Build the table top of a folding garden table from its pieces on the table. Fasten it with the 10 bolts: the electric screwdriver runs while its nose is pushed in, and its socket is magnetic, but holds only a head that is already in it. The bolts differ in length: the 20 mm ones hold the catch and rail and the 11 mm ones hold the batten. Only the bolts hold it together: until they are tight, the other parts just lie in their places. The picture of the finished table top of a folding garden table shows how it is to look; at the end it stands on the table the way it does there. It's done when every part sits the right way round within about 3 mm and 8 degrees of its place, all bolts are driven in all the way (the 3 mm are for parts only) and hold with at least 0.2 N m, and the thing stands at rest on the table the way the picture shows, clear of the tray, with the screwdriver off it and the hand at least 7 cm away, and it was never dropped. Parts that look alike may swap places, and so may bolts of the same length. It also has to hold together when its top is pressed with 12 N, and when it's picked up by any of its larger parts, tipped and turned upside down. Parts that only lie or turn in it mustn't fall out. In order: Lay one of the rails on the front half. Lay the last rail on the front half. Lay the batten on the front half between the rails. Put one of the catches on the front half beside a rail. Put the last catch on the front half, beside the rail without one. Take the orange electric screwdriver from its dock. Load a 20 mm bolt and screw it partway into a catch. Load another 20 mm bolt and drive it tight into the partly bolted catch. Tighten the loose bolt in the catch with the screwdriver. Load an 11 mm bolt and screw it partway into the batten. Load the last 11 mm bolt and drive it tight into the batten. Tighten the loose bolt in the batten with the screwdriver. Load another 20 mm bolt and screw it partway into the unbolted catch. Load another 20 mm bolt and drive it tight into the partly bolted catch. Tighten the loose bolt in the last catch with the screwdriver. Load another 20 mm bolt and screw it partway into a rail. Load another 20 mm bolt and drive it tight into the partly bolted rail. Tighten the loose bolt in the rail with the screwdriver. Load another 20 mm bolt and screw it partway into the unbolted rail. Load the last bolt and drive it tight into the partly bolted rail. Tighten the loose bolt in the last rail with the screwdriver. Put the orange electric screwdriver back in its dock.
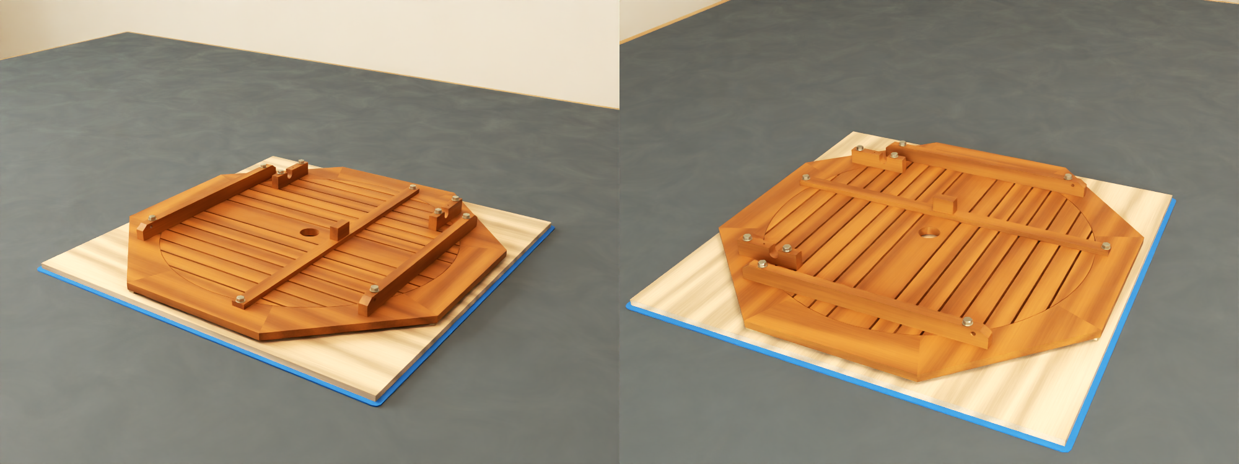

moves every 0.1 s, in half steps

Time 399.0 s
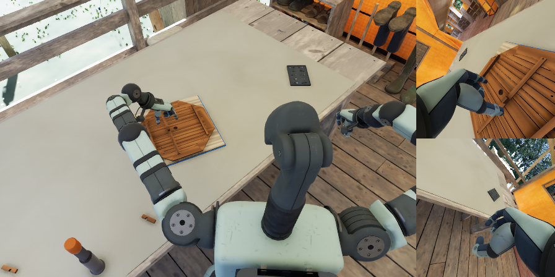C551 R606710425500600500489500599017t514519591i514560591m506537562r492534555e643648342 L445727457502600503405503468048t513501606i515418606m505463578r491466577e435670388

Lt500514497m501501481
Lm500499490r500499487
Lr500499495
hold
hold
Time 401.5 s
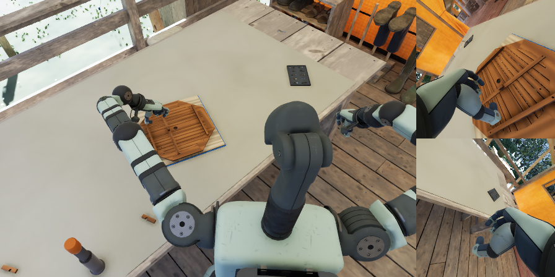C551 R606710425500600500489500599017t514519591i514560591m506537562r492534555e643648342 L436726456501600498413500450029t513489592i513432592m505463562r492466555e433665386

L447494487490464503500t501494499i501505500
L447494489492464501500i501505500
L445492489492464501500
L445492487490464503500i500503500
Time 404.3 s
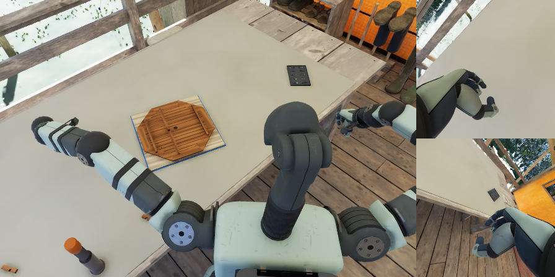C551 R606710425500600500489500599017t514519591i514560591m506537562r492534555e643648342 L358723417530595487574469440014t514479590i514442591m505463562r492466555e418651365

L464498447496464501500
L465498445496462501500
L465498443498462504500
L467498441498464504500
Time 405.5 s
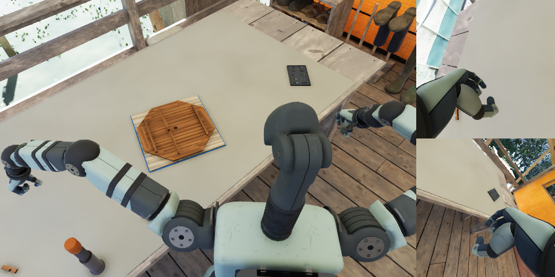C551 R606710425500600500489500599017t514519591i514560591m506537562r492534555e643648342 L336724379527596506594473521014t514479590i514442591m505463562r492466555e415648357

L487506432495462505500e498506500
L489508430495464505500
L489508432493464505500
L493510432493464505500
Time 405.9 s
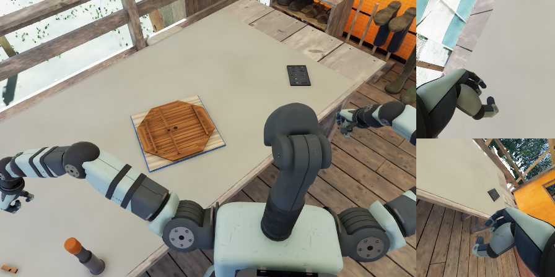C551 R606710425500600500489500599017t514519591i514560591m506537562r492534555e643648342 L333726364521597509585477547014t514479590i514442591m505463562r492466555e414649356

L495512431493464507500
L497514431493464507500
L499516427493464507500
L503516428493466507500
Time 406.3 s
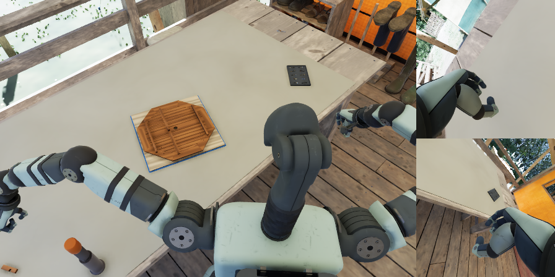C551 R606710425500600500489500599017t514519591i514560591m506537562r492534555e643648342 L332730349514599508570484570014t514479590i514442591m505463562r492466555e412651354

L505516430493466507500
L505516428493464507500
L505516428491464507500
L503516430491464507500
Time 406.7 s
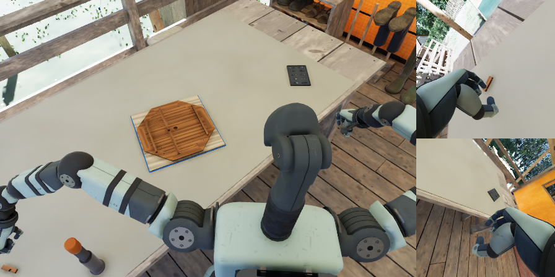C551 R606710425500600500489500599017t514519591i514560591m506537562r492534555e643648342 L332733336508600506552491585014t514479590i514442591m505463562r492466555e410654352

L503518430493466507500
L504522436493470507500
L503528448495478505500
L502534470498486504500
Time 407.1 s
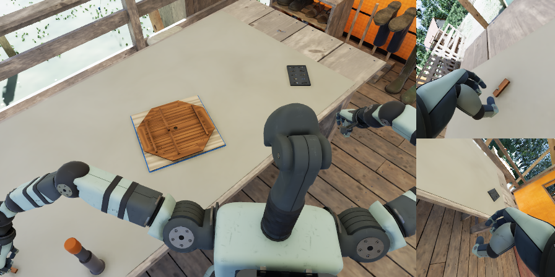C551 R606710425500600500489500599017t514519591i514560591m506537562r492534555e643648342 L332739320501600502530498595014t514479590i514442591m505463562r492466555e406660348

L502536488
L502530496
L502522496500500500500
L502510498
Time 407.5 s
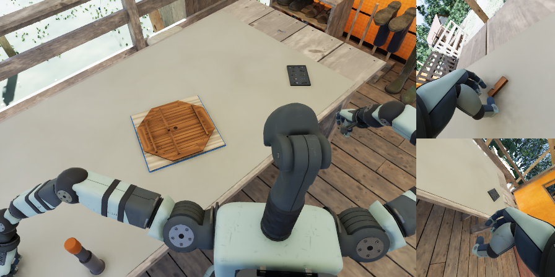C551 R606710425500600500489500599017t514519591i514560591m506537562r492534555e643648342 L332746319501600501527499596014t514479590i514442591m505463562r492466555e405665347

L500502498
hold
hold
hold
hold
hold
hold
hold
hold
L502498498
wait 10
L502500498
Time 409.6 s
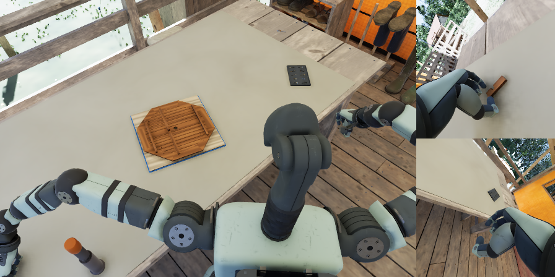C551 R606710425500600500489500599017t514519591i514560591m506537562r492534555e643648342 L332746319501600501527499596014t514479590i514442591m505463562r492466555e405666347

L502506496498500500500
L501510496
L501510496
L502508498
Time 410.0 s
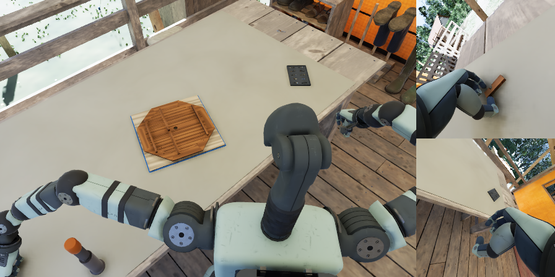C551 R606710425500600500489500599017t514519591i514560591m506537562r492534555e643648342 L332749318501600500527500596014t514479590i514442591m505463562r492466555e404667347

hold
hold
Li500500501
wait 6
Lt500497500i500502501
Lt500495500i500505500
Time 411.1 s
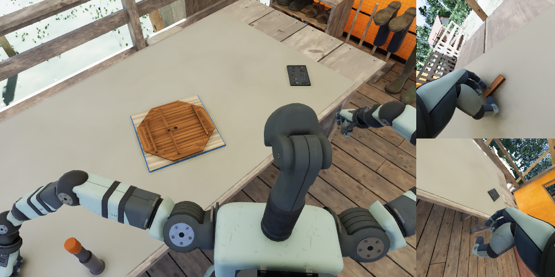C551 R606710425500600500489500599017t514519591i514560591m506537562r492534555e643648343 L332749318501600500527500596013t514479590i514442591m505463562r492466555e404668347

hold
Li501505500
Li500504500
Lt500499500i500504501
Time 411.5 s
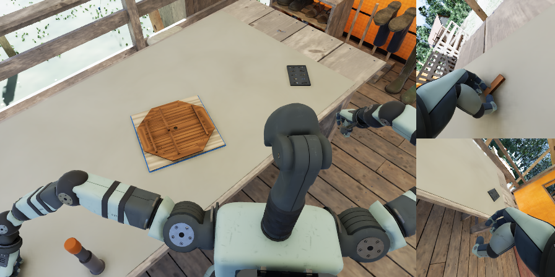C551 R606710425500600500489500599017t514519591i514560591m506537562r492534555e643648343 L332749318501600500527500596006t514474590i515448591m505463562r492466555e404668347

Lt500498500i500504501
Lt500497500i500504501
Lt500501500i500501500
Lt501499498i501502498m500500499r500500499
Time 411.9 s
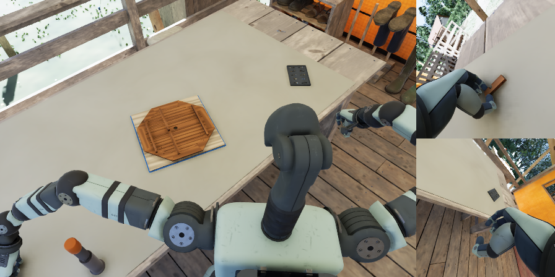C551 R606710425500600500489500599017t514519591i514560591m506537562r492534555e643648343 L332749318501600500527500596004t514474591i515450592m505463562r492466555e404668347

Lt501496497i501504497m500500497r500500497
Lt501494497i501505497
L500498498i501505498m500500497
L500492498m500500497r500500498
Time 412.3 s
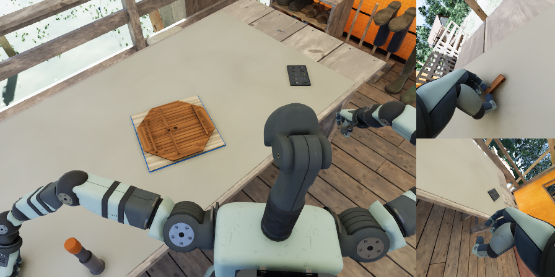C551 R606710425500600500489500599017t514519591i514560591m506537562r492534555e643648343 L332749318501600500527499596003t515473589i516451591m505463559r492466553e404668347

L500486498r500500498
L500478498t500494498i500506498m500500497r500500498
L502474498r500500498
L502478496m500500498r500500498
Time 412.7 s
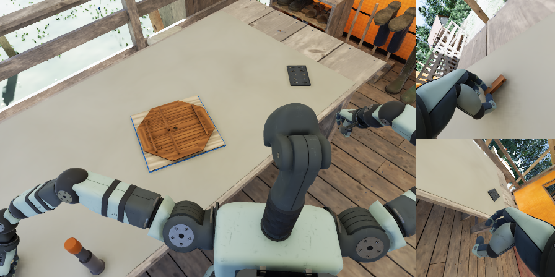C551 R606710425500600500489500599017t514519591i514560591m506537562r492534555e643648342 L332745319501600500527499596003t514473590i515451591m505463555r492466550e405665348

L502484498t501494498i501506497m500500498r500499498
Lr500499498
Lm500499498
Lr500499499
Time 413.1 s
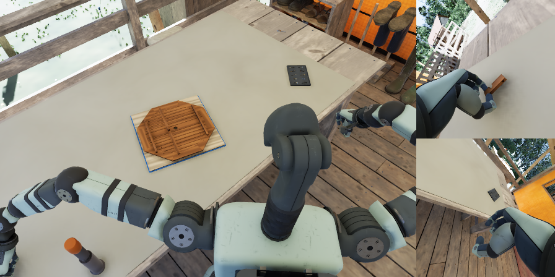C551 R606710425500600500489500599017t514519591i514560591m506537562r492534555e643648342 L332744319501600500527500596003t515473590i515451591m505462553r492465548e405664348

Lr500499499
Lr500499499
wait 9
Lt500494498
hold
hold
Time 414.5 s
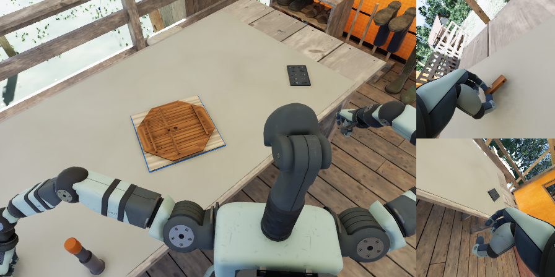C551 R606710425500600500489500599017t514519591i514560591m506537562r492534555e643648342 L332744318501600500527500596003t515473590i515451591m505462553r492464547e405664348

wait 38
Ri499500501
Rt500497505i498505507
Rt500488512i498515513
Rt502477513i499524511
